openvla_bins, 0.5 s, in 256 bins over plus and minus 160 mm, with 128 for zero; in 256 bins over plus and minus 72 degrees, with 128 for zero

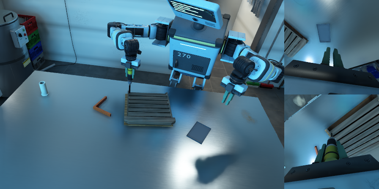R -76 -123 1343, -7 78 63, 93 28 -24, 32. L 428 36 1074, -18 82 54, 63 52 -58, 11. Base. Camera 937, 7 -78 -63

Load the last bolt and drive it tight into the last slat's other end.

128 126 131 128 128 128 34 128 128 128 128 128 128 26 128 128 128
